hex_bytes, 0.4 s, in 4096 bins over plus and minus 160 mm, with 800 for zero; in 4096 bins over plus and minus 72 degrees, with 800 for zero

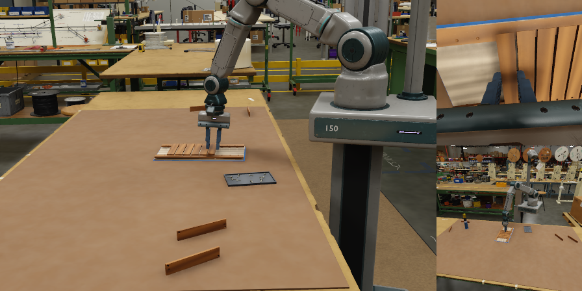R -29 515 1741, -7 100 0, -99 -7 8, 24. Base. Camera 547, -1 28 96, 100 2 0

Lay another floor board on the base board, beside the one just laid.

800800800800800800A44800800800
